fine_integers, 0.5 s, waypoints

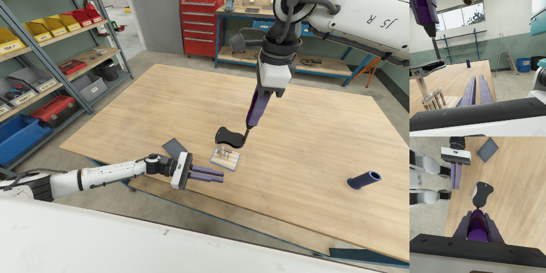R 468 -79 295, 1 -1 -100, 100 -1 1, 36. L 340 -10 99, 0 -100 -5, -100 0 0, 11. Base. Head 10 52. Camera 143 13 585, 61 11 -79, 17 -98 0
46825,-7945,29461,22201,22052,54,3642,34049,-1026,9889,12466,-12506,11854,1125,0,0,0,1750,9089

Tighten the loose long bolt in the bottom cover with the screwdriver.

46755,-7881,28549,22212,22101,-46,2665,34099,-1011,9870,12470,-12498,11846,1125,-5,-4,-3,1728,9081
